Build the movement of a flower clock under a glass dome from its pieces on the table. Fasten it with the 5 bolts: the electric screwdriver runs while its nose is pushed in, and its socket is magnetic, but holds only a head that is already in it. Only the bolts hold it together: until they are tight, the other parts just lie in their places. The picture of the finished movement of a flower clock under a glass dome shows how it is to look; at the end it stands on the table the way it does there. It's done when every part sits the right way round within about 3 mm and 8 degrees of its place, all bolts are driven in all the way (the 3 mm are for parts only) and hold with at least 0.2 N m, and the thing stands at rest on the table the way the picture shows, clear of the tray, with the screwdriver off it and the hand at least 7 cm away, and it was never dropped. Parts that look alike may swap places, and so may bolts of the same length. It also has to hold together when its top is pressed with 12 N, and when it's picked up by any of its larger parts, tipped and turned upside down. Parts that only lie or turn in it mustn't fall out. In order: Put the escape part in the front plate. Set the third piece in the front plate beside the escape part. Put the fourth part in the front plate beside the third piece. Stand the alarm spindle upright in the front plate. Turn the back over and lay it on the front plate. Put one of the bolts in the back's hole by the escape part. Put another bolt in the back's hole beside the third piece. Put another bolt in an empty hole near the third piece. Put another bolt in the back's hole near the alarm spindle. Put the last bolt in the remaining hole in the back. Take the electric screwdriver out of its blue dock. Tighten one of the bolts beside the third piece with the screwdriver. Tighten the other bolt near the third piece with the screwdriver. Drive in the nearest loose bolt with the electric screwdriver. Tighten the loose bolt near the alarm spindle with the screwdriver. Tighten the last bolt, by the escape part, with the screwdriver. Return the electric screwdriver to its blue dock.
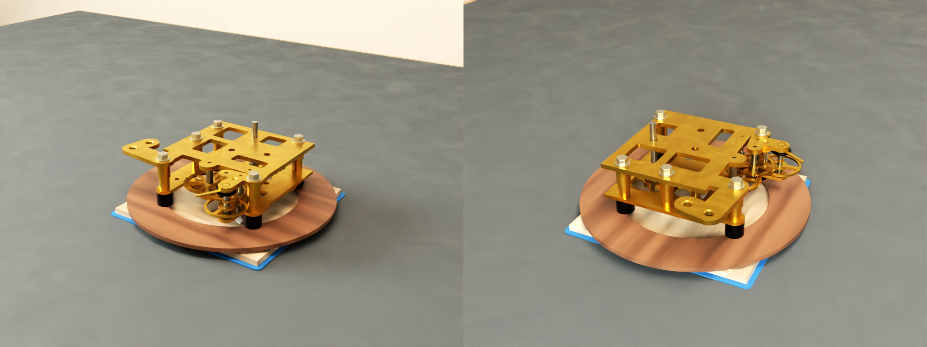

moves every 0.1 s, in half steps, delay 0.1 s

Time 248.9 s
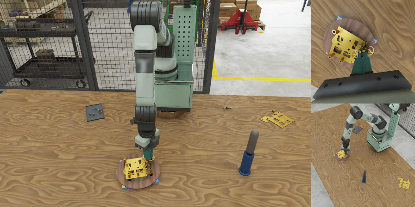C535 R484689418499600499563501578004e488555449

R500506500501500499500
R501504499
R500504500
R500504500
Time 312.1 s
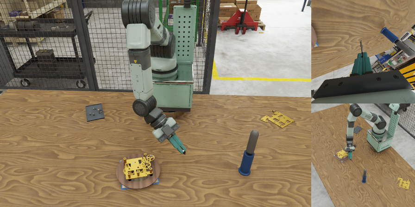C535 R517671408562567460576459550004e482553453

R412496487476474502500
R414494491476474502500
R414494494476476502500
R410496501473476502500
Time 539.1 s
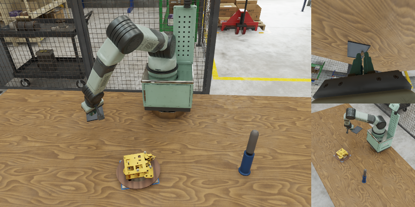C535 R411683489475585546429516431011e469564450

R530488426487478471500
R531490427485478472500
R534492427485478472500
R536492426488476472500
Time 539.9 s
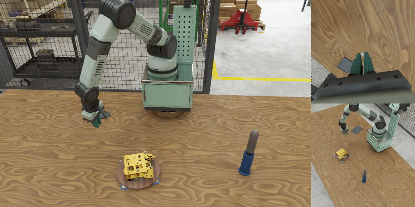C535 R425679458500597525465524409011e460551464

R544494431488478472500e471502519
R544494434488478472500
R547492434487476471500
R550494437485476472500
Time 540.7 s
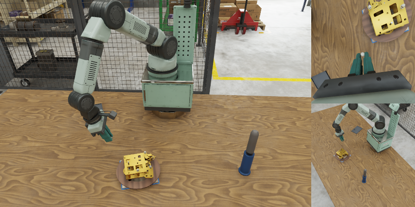C535 R445676431533593514506513401011e451558466

R550504445488480475500
R543512453491482478500
R533526466494486483500
R522536477494492489500
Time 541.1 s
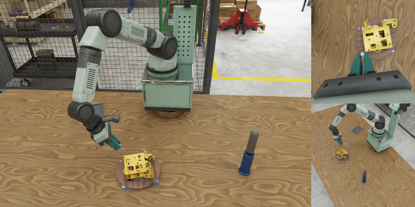C535 R455678420547587513522503402011e448566462

R511536489497496494500
R501530496
R500524500
R500516500
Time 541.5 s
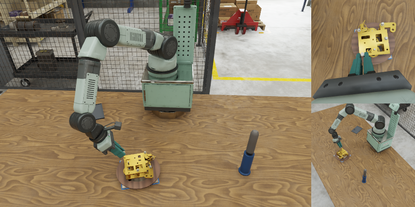C535 R457685418550586513525501403011e446572460

R500510500
R500506500
hold
hold
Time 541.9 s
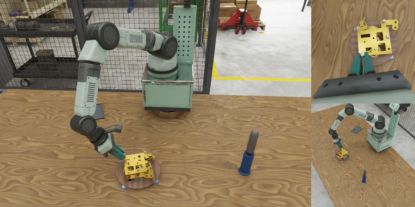C535 R457687418550586513524501403011e446573459

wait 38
R500502500
hold
R500504500
R500504500
R500504500
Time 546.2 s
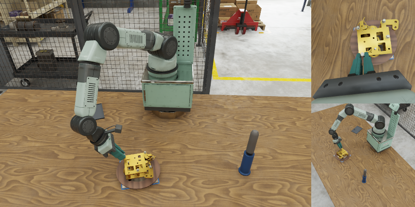C535 R457687418550586513524501403011e446573459

hold
R500502500
R500502500
R500504500
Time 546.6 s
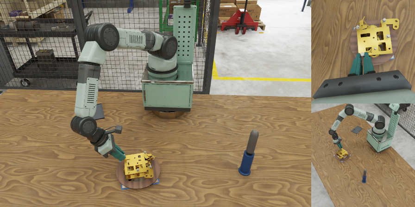C535 R457688418550586513524501403011e446574459

R499504499
R500504500
R500504500
R500506500
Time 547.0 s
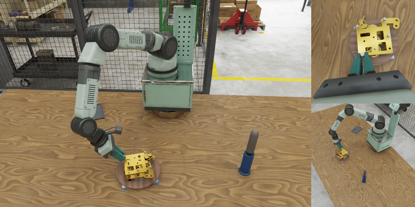C535 R457689418550586513524501403011e446575459

R500508500
R500508500
hold
hold
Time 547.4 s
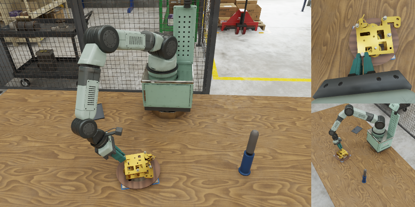C535 R457690418550586513525501403011e445576458

hold
hold
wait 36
R500500500499500501514
R500500500499500501507
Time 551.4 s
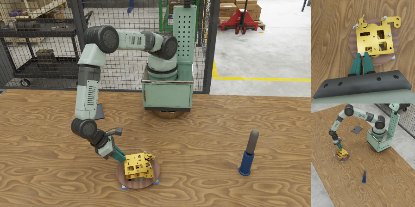C535 R457690418550586513524501403011e445576458

hold
R500500500
hold
hold
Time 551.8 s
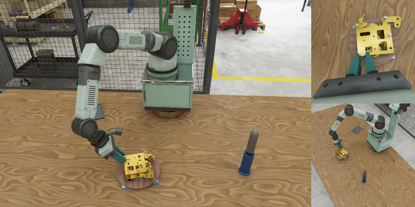C535 R457690418549586513524500403018e445575458

R500498500
R499494499
R497488500
R496482499
R496476499
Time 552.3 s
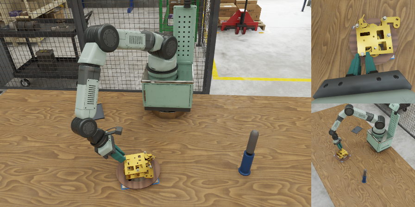C535 R457688418549586513524500403018e446574459

R494474497
R494476500500500497512
R494480500
R496484499500500500500
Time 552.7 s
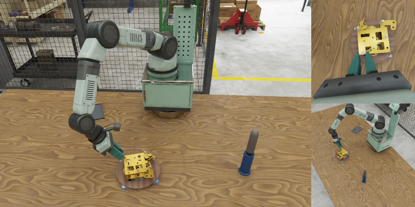C535 R456683418550586513524500403027e446571460

hold
hold
hold
hold
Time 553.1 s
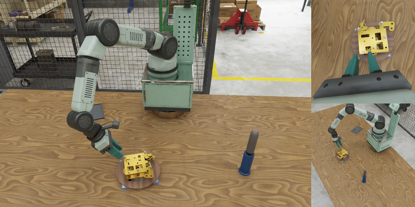C535 R455682417550586513524500403030e446570461

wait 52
R500498500
R500492500
R497482503500498500500
R489478514501494499500
R482480527506488497500
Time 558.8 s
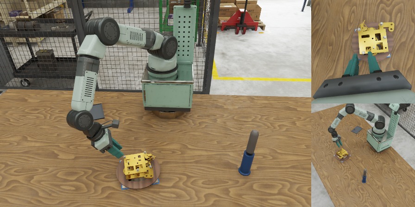C535 R455680418550586513525500403030e447569461

R475486543507480496500
R470492554508474494500
R464494566511470494500e483506512
R463496573513466493500
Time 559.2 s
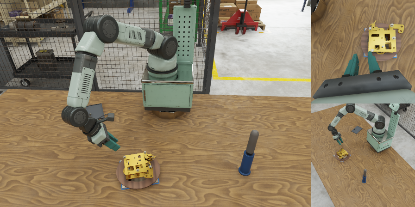C535 R450677426550584523537503407030e445568463

R462498577513464493500
R459502577514464494506
R457502576514464494500
R457502576513464493500
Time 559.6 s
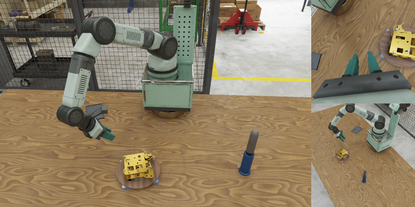C535 R441677443544578545562509422030e442570465

R460504576513464493500
R459504577513464493500
R456506577514464494500
R455504576514464494500
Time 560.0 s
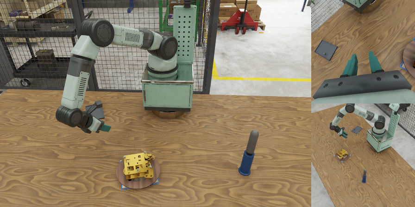C535 R432677459535571561580511441036e440572466

R456506577513464493500e489506509
R456506577511464494500
R455508576513464493500
R456508571513464493500
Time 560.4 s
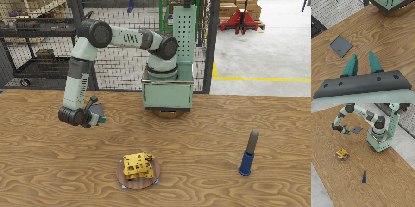C535 R423679476520564574593511465036e438573467

R456508571514462494500
R456508571513462496500
R457510570511464494500
R456512571513464493500
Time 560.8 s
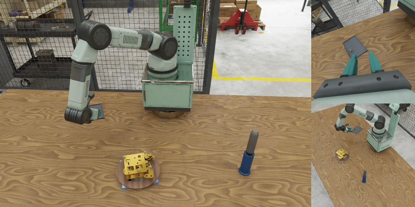C535 R414680491502556583599509492036e437574467

R456514569513464493500e490514504
R457514564511466494500
R460516559510470496500
R465520550510472496500
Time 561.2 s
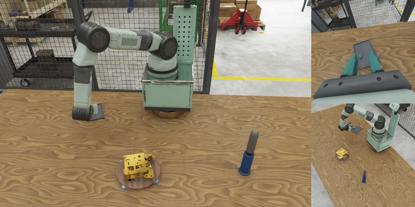C535 R406683503486550586599504514036e436576468

R474526539507478496500
R482530527504486499500
R490528513503492500500
R496526504
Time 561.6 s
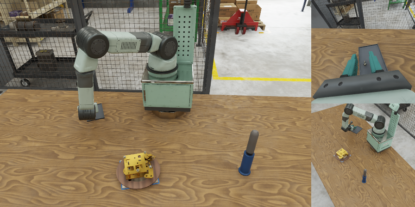C535 R400688512474545585596500529036e434582467

R500520500
R500514500
hold
hold
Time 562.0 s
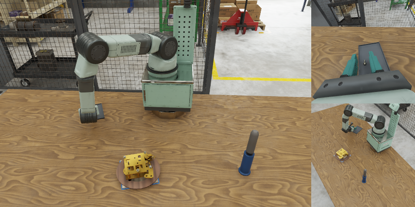C535 R399692513473545585595500531036e434586466

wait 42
R500500500500500500479
R500506500
R500514500
R501518501
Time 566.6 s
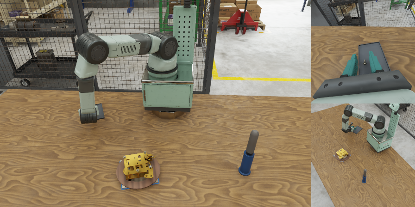C535 R399693513473545585595500531027e433588465

R501520501
R500518500
R500514500
R499510499
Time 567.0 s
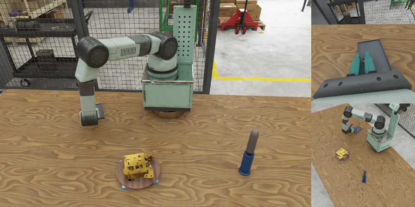C535 R400697513473545585595500531015e433591465

R497508500
hold
R500504500
R500502500499500499485
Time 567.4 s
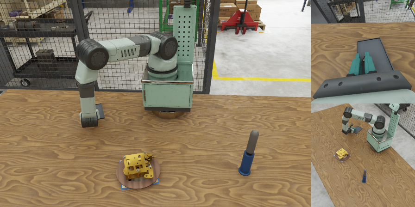C535 R399698513473545585595500531015e433592465

R500502500
R500500500
hold
hold
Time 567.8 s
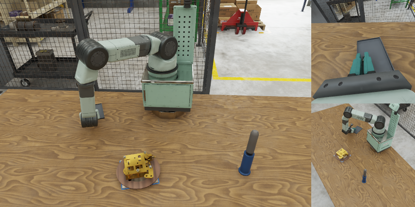C535 R399699513473545585595499531011e433592465

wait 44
R500500500
R500494500
R500484500
R501468499e502468507
R504456493499500501500
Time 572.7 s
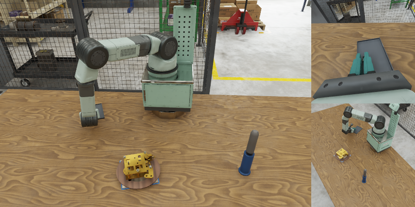C535 R399696513473546585595499531011e433589466

R512452479493500499500
R523452459486500495500
R536462440480500492500
R545474424474498489500
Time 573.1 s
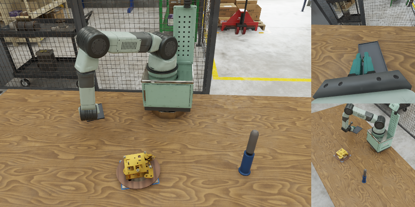C535 R403687506474552581595500531011e437575467

R550482417472498489500
R552484411470498488500e520444517
R551488413472498489500
R549490412470500488500
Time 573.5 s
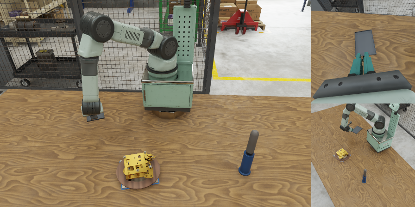C535 R413683489477569568594499533011e442563470

R549490409470498488500
R549490412470498488500
R552492409470498488500
R552492409470498488500
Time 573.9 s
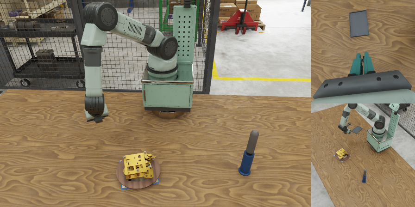C535 R423681472482582554594498535011e445558471

R551492407470498488500e506482511
R552492409470498488500
R552492409470500488500
R555490406469498489500
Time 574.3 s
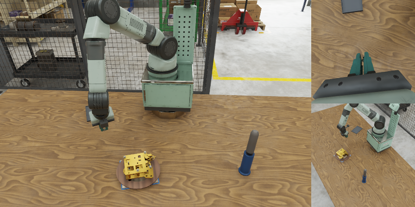C535 R435679451490594532593498537011e448553473

R552490409472498489500
R554490407470498488500
R552492406470498488500
R551494407469498489500e496508496
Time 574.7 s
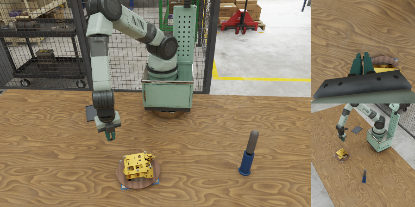C535 R446677431497599512592498538011e449552472

R552494406469498489500
R552496411470498488500
R550500417472498489500
R545508424476498490500
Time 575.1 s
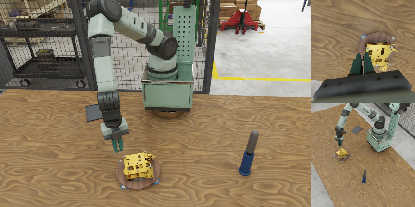C535 R457676412505599490592499540011e449555469

R534522444482498493500
R525534463486498495500
R512536481
R504532493
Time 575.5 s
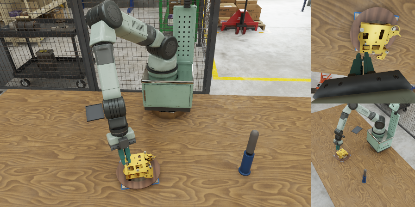C535 R464681402510597478591500541011e450561464

R501524499
R499518501
R500512500
R499508499
